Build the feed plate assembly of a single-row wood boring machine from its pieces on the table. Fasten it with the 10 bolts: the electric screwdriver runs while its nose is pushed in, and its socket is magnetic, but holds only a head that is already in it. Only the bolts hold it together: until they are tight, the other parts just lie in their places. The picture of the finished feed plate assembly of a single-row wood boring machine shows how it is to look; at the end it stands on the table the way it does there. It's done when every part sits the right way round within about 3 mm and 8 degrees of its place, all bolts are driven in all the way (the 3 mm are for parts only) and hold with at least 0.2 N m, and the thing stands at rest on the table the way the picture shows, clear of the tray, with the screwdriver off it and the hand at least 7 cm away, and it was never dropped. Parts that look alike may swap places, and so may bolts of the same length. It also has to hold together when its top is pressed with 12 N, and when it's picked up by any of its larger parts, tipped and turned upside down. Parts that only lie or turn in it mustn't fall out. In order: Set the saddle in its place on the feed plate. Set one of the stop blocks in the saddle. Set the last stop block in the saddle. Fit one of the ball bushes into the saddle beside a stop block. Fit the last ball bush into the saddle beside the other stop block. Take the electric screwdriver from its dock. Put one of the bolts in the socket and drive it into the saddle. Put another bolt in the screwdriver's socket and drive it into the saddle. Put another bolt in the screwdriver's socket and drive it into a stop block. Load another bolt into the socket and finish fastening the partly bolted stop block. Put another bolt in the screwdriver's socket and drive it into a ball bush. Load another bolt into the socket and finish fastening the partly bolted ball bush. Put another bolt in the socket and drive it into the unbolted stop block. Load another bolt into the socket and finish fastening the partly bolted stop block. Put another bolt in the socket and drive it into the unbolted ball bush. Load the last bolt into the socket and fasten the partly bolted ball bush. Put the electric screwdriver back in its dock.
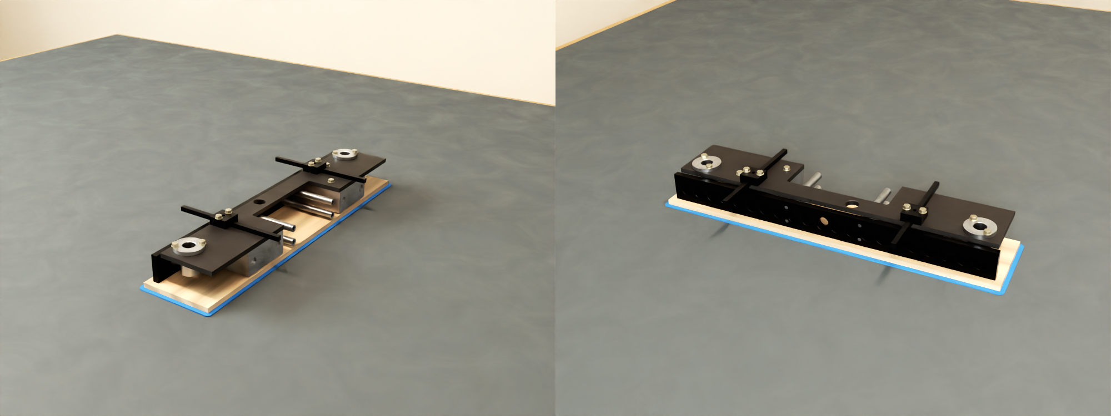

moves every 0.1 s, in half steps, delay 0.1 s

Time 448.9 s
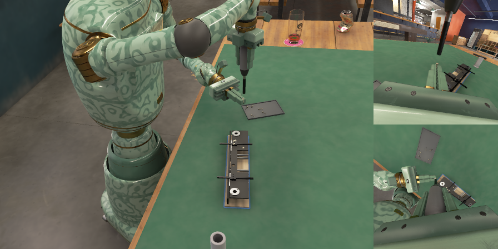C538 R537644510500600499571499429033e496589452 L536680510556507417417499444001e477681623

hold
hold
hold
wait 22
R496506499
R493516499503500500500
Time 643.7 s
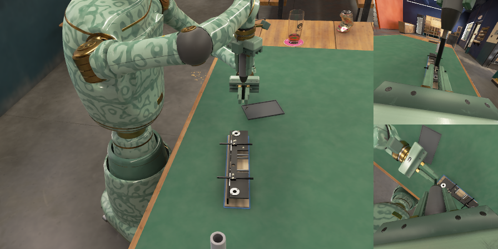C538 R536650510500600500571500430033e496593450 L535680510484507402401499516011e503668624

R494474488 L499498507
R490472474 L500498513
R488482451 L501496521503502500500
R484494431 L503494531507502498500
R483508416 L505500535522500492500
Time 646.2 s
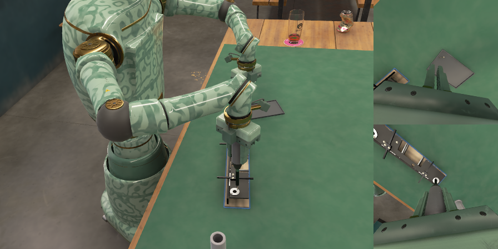C538 R522669427500600500571500429033e453611404 L541695538498600496592503539007e530634612

L501504508504590495500
L502506507503590497500
L501506508503586497500
L501512508501576498500
L501520506501562498500
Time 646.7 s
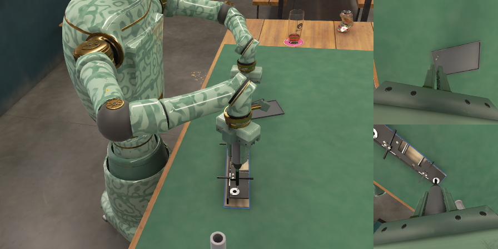C538 R522669427500600500571500429033e454611404 L542697540499600499591500459007e529638612

L500532503501540498500
L499540502500520500500
L499534502
L499524502e491522498
L499514502
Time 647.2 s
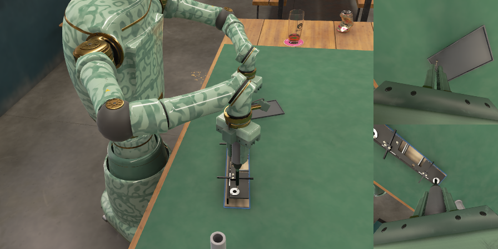C538 R522669427500600500571500430033e454611404 L542706541499600499581500442007e527643611

hold
hold
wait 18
L500498500500500500504
hold
hold
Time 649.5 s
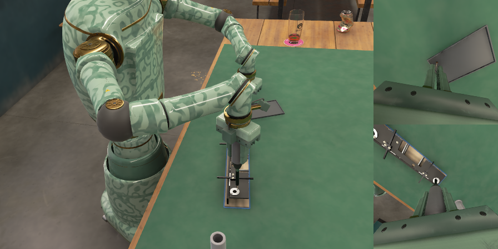C538 R522669427500600500571500429033e454611404 L542707541499600499582500442011e526644611

L497500500500500500496
hold
hold
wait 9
L502498501
L503500505
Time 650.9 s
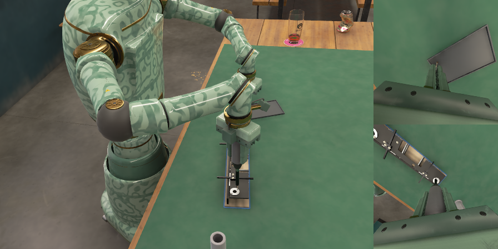C538 R522669427500600500571500429033e454611404 L542707541499600499582500442004e526645611

L504502508
L504504508
L502506504
L500506500
L498506499
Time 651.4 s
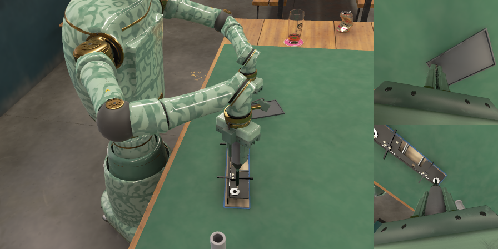C538 R522669427500600500571500429033e454611404 L543708542499600499582500442004e526645612

L499504502
L499502502
hold
L500502500
L500504500
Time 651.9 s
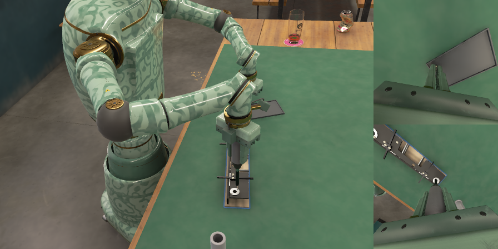C538 R522669427500600500571500429033e454611404 L543709542499600499582500442004e526646612

L499498502
hold
hold
hold
hold
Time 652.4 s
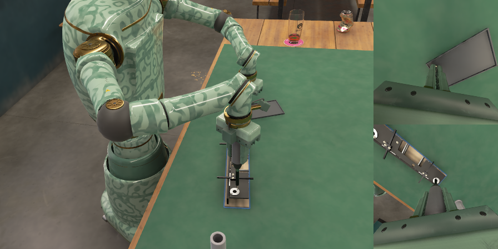C538 R522669427500600500571500429033e454611404 L543709542499600499582500442004e526645612

hold
hold
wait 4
L498500499
hold
L500502500
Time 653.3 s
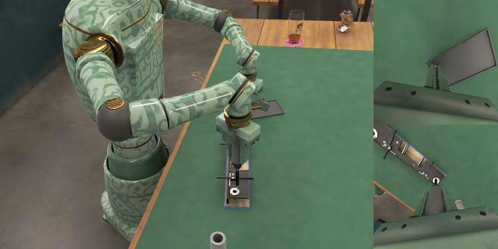C538 R522669427500600500571500429033e454611404 L543709542499600499582500442004e526645612

hold
L504502501
L507502501
L510502500
L510502500
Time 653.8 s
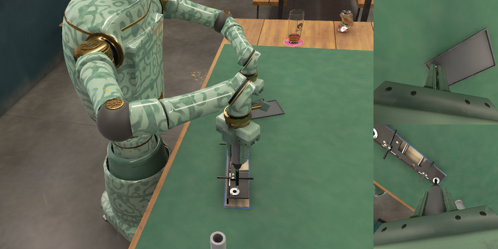C538 R522669427500600500571500429033e454611404 L544709542499600499582500442004e526645611

L510502500
L510502500
L508502499
L507502501
L507502501501500498505
